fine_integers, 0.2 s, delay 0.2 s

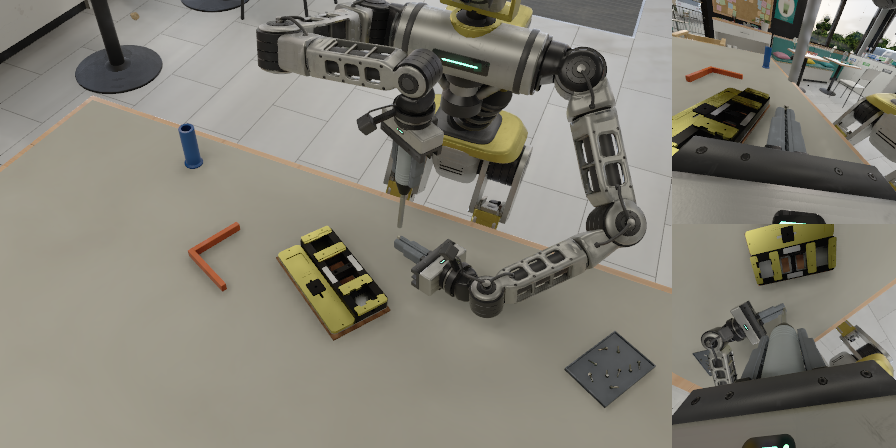R 382 1 1058, 0 0 -100, -50 -87 0, 38. L 383 10 866, -34 -93 -12, -94 34 0, 2. Base. Camera 1163 249 1799, -61 -30 -74, -45 89 0
38189,115,105819,30300,-8136,6,3763,38274,970,86634,10230,-14498,9032,171,0,0,0

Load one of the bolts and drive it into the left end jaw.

38076,116,104385,30302,-8135,8,2764,38261,968,86636,10230,-14502,9031,0,-3,1,2
